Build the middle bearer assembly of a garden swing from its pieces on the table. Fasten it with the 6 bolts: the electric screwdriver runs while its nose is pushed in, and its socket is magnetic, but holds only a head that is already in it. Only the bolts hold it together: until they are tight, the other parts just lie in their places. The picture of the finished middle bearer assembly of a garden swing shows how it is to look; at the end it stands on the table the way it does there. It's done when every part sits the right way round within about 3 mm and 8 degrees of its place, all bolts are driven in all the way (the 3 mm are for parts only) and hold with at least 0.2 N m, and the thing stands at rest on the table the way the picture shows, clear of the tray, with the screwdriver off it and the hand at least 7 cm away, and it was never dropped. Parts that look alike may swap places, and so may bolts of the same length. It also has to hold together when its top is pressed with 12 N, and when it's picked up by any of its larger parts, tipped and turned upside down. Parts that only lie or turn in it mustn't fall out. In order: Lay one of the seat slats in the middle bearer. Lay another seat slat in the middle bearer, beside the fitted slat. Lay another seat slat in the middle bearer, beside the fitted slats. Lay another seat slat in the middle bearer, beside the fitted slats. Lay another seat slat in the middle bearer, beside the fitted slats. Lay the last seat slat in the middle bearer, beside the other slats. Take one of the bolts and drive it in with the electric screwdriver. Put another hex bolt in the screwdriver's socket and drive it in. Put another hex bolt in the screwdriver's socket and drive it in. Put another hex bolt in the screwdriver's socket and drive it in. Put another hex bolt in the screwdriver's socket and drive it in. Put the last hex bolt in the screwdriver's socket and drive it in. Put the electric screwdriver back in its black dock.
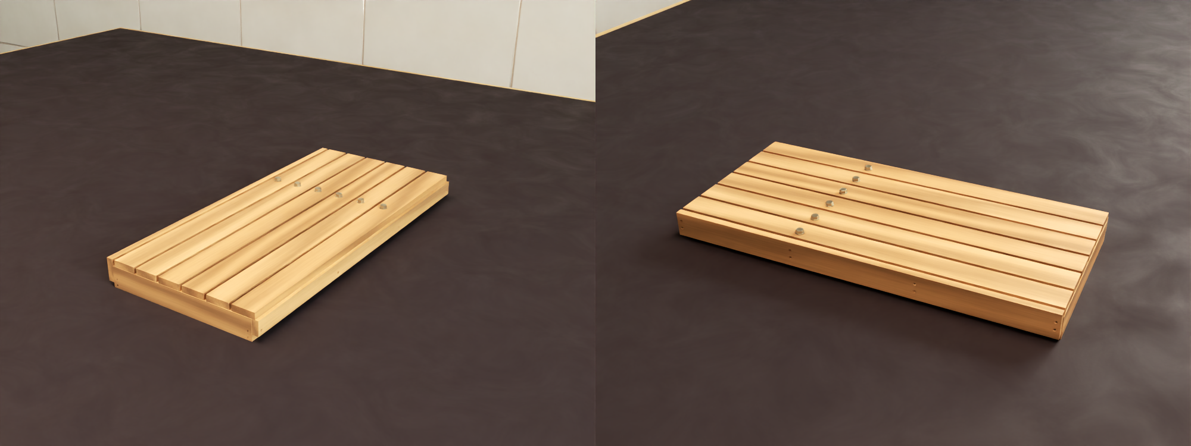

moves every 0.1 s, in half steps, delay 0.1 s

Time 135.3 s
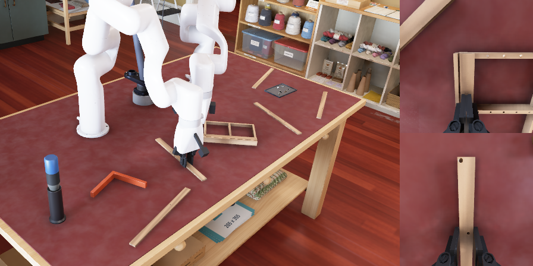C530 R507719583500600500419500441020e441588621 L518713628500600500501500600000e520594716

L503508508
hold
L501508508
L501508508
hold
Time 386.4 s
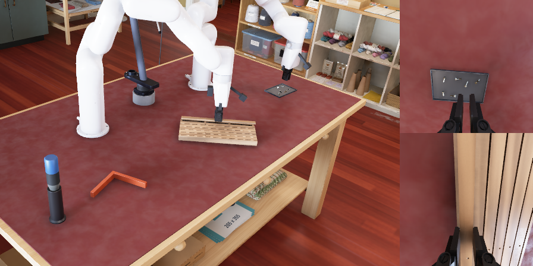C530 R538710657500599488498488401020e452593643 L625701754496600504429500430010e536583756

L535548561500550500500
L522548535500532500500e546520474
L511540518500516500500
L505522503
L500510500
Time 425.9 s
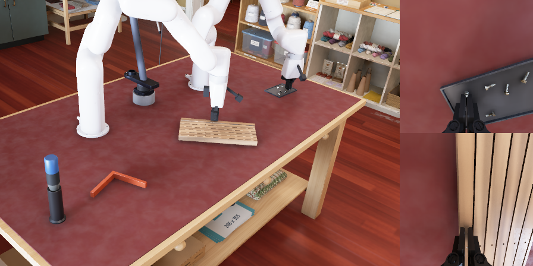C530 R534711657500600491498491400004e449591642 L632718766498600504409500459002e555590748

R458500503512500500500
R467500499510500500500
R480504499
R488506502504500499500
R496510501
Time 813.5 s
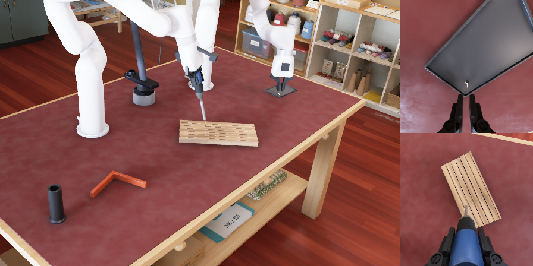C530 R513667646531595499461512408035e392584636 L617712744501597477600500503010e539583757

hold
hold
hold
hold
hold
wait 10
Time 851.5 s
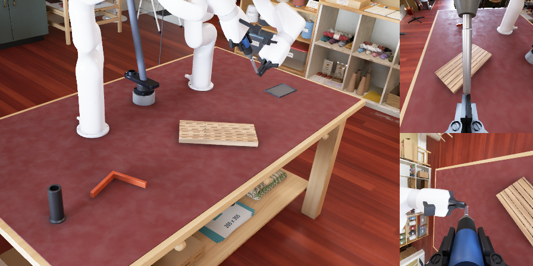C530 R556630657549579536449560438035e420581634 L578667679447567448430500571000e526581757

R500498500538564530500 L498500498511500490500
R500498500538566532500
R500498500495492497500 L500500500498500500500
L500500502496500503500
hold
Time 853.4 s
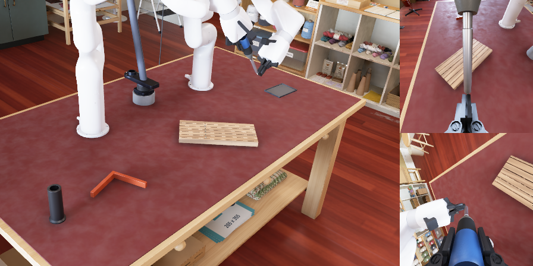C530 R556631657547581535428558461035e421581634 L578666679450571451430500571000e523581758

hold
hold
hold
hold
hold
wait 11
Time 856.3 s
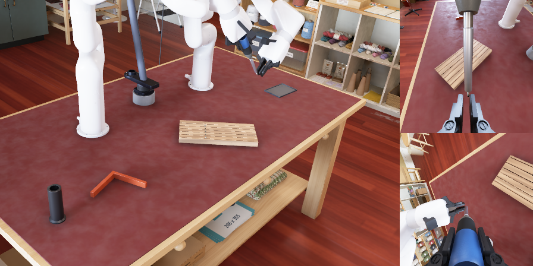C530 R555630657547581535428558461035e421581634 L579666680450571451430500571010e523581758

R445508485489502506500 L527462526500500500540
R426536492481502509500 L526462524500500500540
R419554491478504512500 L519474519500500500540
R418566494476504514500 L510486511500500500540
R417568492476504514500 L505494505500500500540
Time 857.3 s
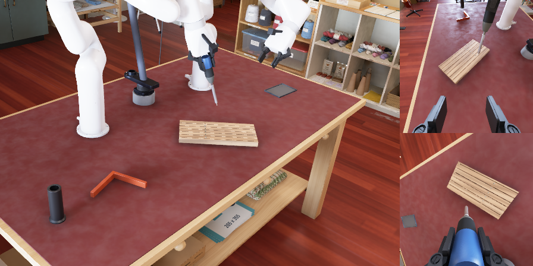C530 R520654652533594501418530451035e397583635 L584658686450571451430500572060e523581759

R457558499489502508500
R475540498494500503500
R488530500
R500514498500500500500
hold
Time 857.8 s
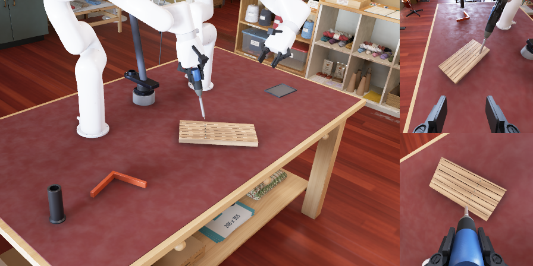C530 R512667651529595494416523451035e393584636 L584658686450571451430500572060e523581759

hold
hold
hold
hold
hold
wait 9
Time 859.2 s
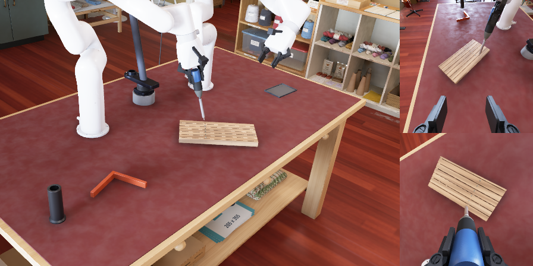C530 R512667651529596494416522451035e394584636 L584658686450571451430500572060e523581759

hold
hold
hold
hold
hold
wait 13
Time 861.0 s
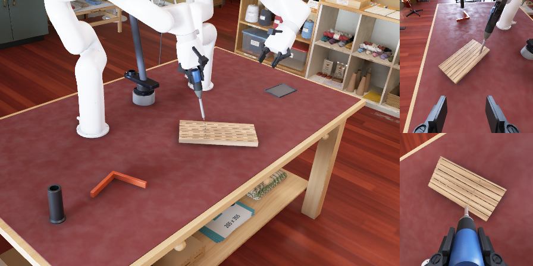C530 R512667651529596494416522451035e394584636 L584658686450571451430500572060e523581759

hold
hold
hold
hold
hold
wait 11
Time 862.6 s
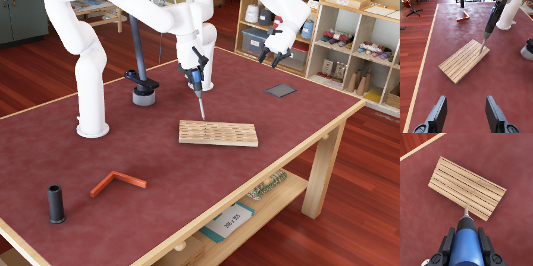C530 R512667651529596494416522451035e394584637 L584658686450571451430500572060e523581759

hold
hold
hold
hold
hold
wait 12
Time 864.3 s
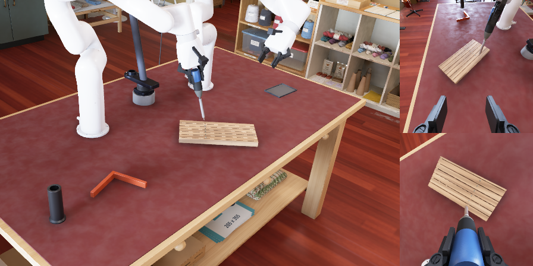C530 R512667651529596494416522451035e394584636 L584658686450571451430500572060e523581759

hold
hold
hold
hold
hold
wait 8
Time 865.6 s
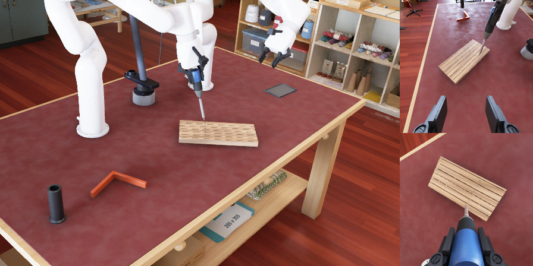C530 R512667651529596494416522451035e394584636 L584658686450571451430500572060e523581759

hold
hold
hold
hold
hold
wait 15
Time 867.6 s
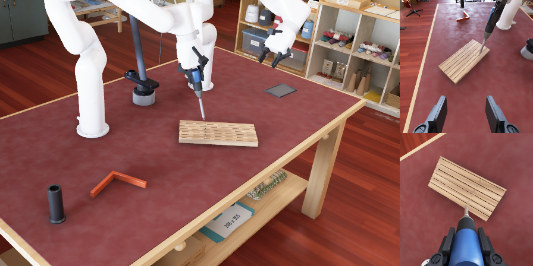C530 R512667651529596494416522451035e394584637 L584658686450571451430500572060e523581759

hold
hold
hold
hold
hold
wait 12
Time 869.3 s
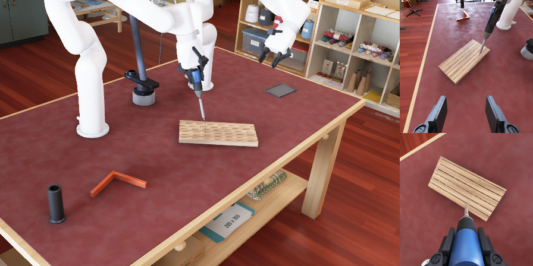C530 R512667651529596494416522451035e394584636 L584658686450571451430500572060e523581759

hold
hold
hold
hold
hold
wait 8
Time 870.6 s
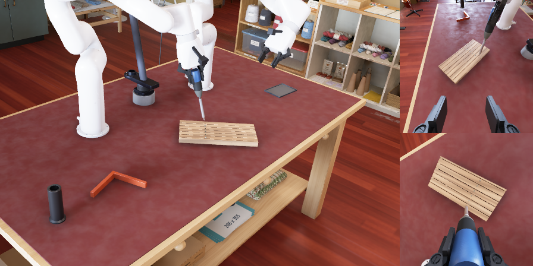C530 R512667651529596494416522451035e394584636 L584658686450571451430500572060e523581759

hold
hold
hold
hold
hold
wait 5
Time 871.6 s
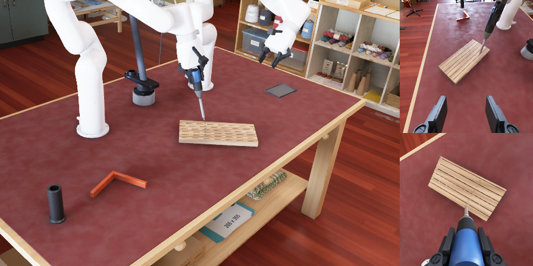C530 R512667651529596494416522451035e394584636 L584658686450571451430500572060e523581759

hold
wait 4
R500500502
R503506504
R507514503
R506514501
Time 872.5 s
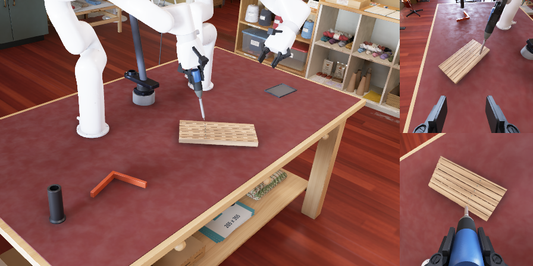C530 R512667651529596494416522451035e394583637 L584658686450571451430500572060e523581759

R504510501
R504506501
R502506500
R498504500
hold
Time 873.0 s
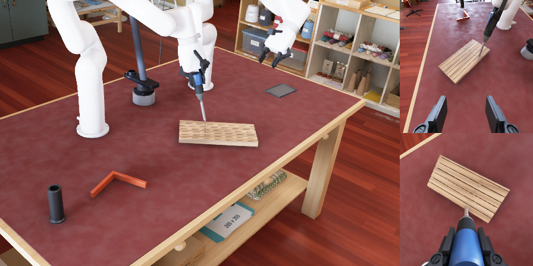C530 R513671652529596494416522451035e397583637 L584658686450571451430500572060e523581759

R496500501
R498500500498500502500
R512498502500500510500
R527496504499500518500
R539494502500500524500
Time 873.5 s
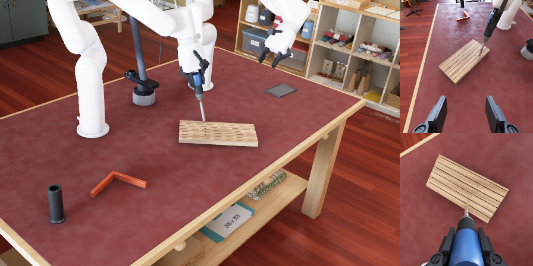C530 R513671652528596493416521450035e398582637 L584658686450571451430500572060e523581759

R541496501498500525500
R541498501498500525500
R535498502499500520500
R520498501500500512500
hold
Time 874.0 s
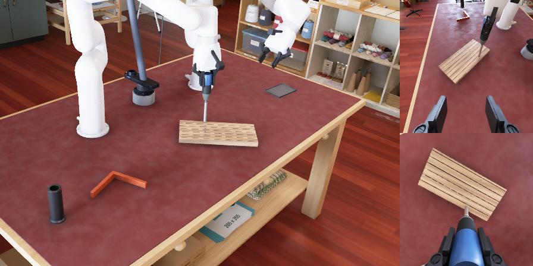C530 R523671652508599492413503450035e419581637 L584658685450571451430500572060e523581759

hold
hold
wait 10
R500500502
R500504502
R500508502
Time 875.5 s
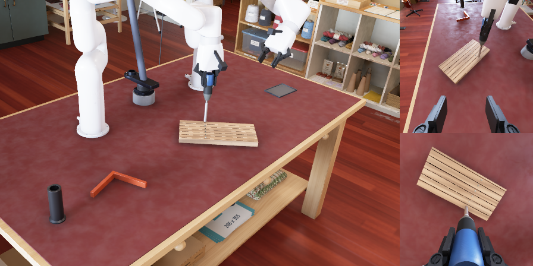C530 R524671652505600492413500450035e421581637 L584658686450571451430500572060e523581759

R500510502
R500510500
R500514500
R500514500
hold
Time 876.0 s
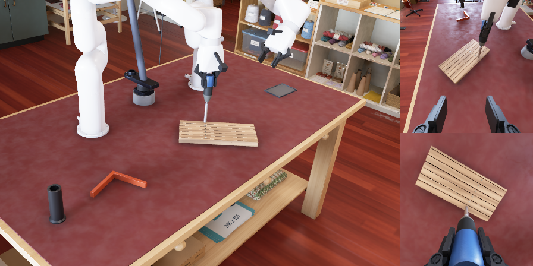C530 R525672653504600492413499450035e422582637 L584658686450571451430500572060e523581759

hold
hold
hold
R498512500
hold
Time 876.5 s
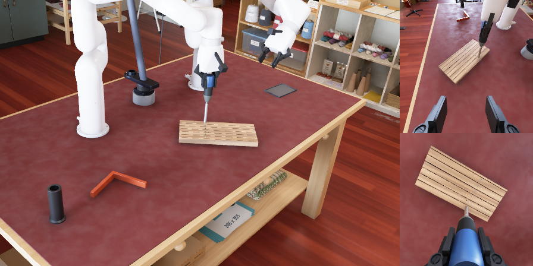C530 R525672653504600492413499450035e422582637 L584658686450571451430500572060e523581759

R498512500
R498512500
hold
hold
hold
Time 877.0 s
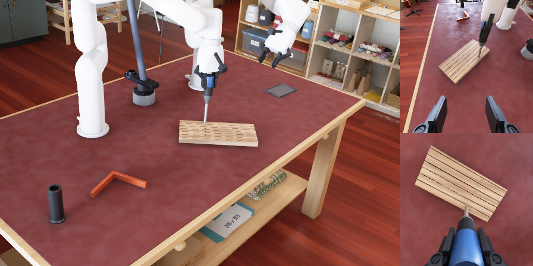C530 R525673653504600492413499450035e422582637 L584658686450571451430500572060e523581759

hold
R500512500
hold
hold
R498510500
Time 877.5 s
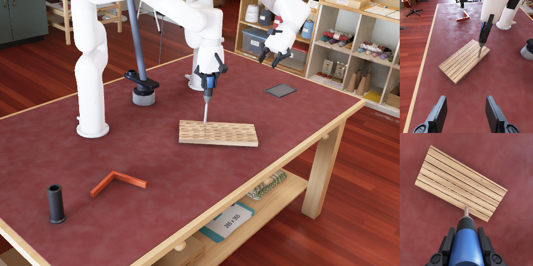C530 R525673653504600492413499450035e422582637 L584658686450571451430500572060e523581759

R498510502
hold
hold
hold
hold
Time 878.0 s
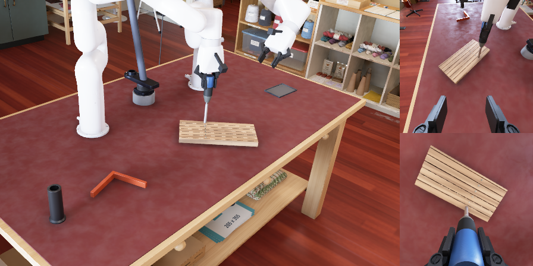C530 R525673653504600491413499450035e422582637 L584658686450571451430500572060e523581759

hold
hold
hold
R500512500
hold
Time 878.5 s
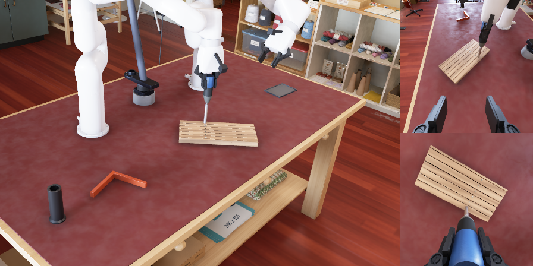C530 R525673653504600491413499450035e422582637 L584658686450571451430500572060e523581759

R498512500
hold
hold
hold
R500512500
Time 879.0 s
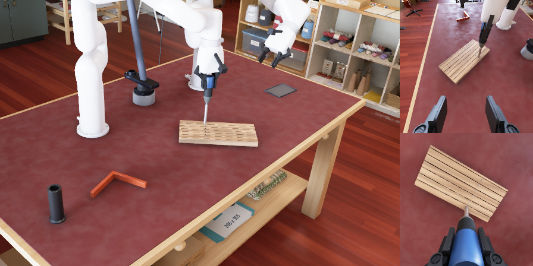C530 R525673653504600491413499450035e422582637 L584658686450571451430500572060e523581759

hold
hold
R498512500
hold
hold
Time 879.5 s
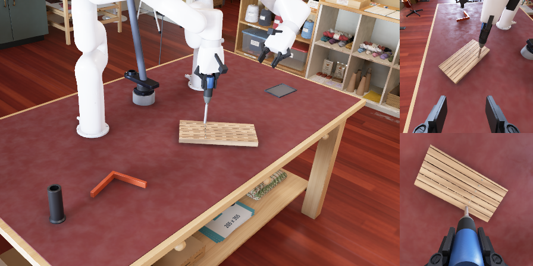C530 R525674653504600492413499450035e423582637 L584658686450571451430500572060e523581759

hold
hold
hold
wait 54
R494504501501500496500
R490494504499500494500
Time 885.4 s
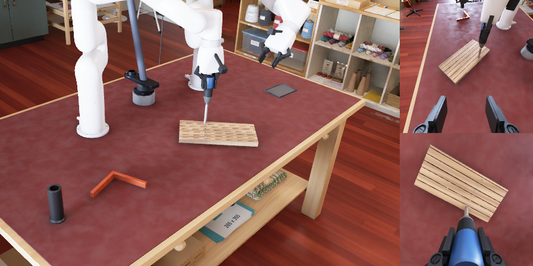C530 R525674653504600492413499450035e423582637 L584658686450571451430500572060e523581759

R479494508498500486500
R465502512494500477500
R454504516492500467500
R450508518490500465500e405506500
R448512517490500463500
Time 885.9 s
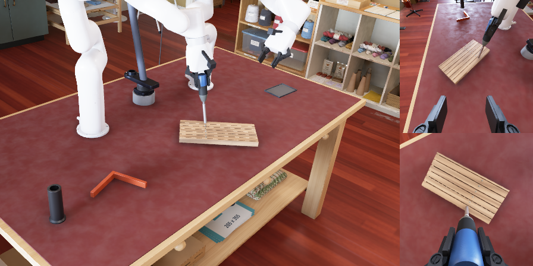C530 R517673655523596486414514450035e408581638 L584658686450571451430500572060e524581759

R446514517490500463500
R446518515490500463500
R448520515490500465500
R452504502491504473500
R459478483495512485500
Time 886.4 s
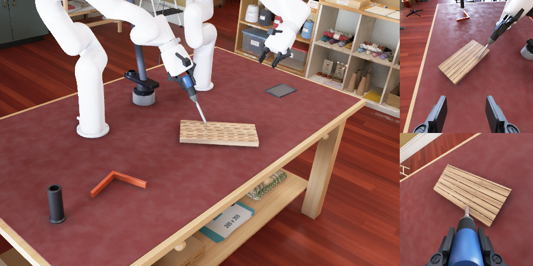C530 R503678659553582478423536448035e384587640 L584658686450571451430500572060e524581759

R468460455500524500500
R471464424504536513500
R470470404510544521500
R467472398514548520500
R462474397515550520500e495504507
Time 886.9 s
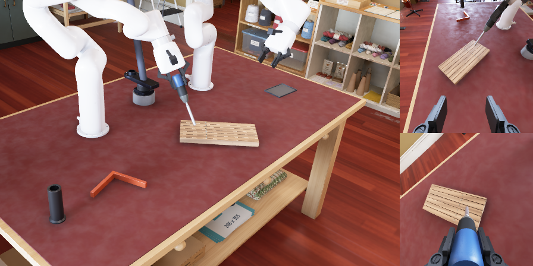C530 R495671643541585467410533472035e370595639 L584658686450571451430500572060e524581759

R460474395515550518500
R460476393515550518500
R460478395517550515500
R460478397516550513500
R458478397516550510500
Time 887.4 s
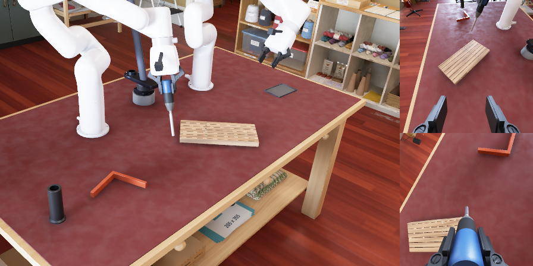C530 R485666616514594468403520517035e370595643 L584658686450571451430500572060e523581759

R456478396515552508500e531484515
R454478398515552506500
R452476398513552506500
R453472400513550504500
R449472401511550502500
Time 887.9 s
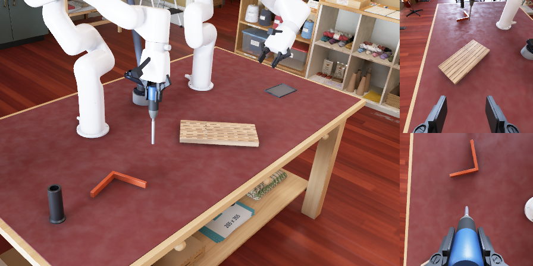C530 R474661590497598479420510559035e378591647 L584658686450571451430500572060e523581759

R444474398510552500500
R443476402508552499500e540482487
R443476404508550499500
R443474404506550499500
R441476402506550499500
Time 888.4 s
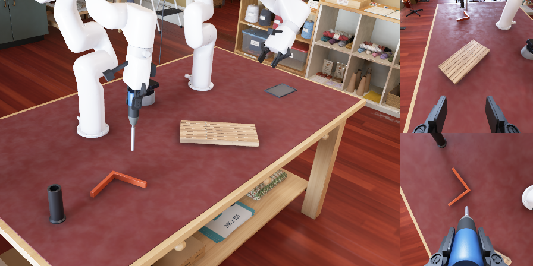C530 R460654565490599491454504589035e389586646 L584658686450571451430500572060e523581759

R437476405504550497500
R432478408502550498500
R430478408502550498500
R432482410502550498500
R436482411502548498500
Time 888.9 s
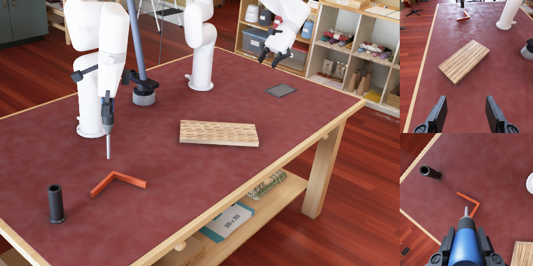C530 R444649541490599499497501600035e401582638 L584658686450571451430500572060e523581759

R439480415500548500500
R435476416500548500500
R433476414500550500500
R429478415500550500500
R431482416500548500500
